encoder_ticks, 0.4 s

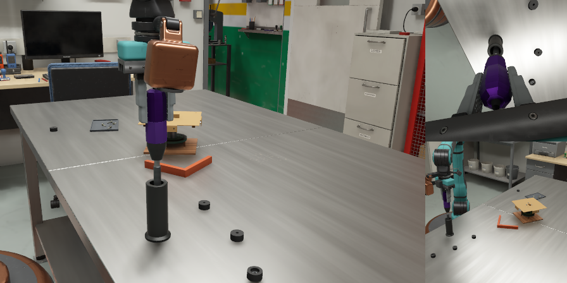R joints 52 0 97 0 83 45, 428 -471 233, 0 0 -100, 99 -11 0, 34. Base. Camera 155 -1115 398, 49 82 -29, 86 -51 2
2639,2045,3147,2048,2997,2555,34,0,0,2048

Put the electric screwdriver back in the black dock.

2640,2048,3195,2048,2945,2555,24,0,0,2048
